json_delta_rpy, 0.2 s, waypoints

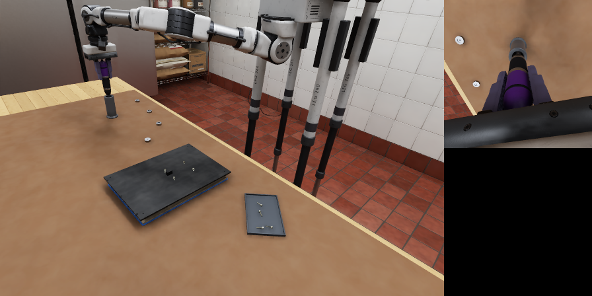R 718 -466 181, -1 1 -100, 100 0 -1, 30. Base. Camera 1101 641 529, -59 -61 -52, -74 67 6

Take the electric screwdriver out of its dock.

{"arm": {"position": {"x": 0.0, "y": 0.0, "z": 36.0}, "rotation": {"roll": 0.0, "pitch": 0.0, "yaw": -0.1}, "grip": 0.00}}
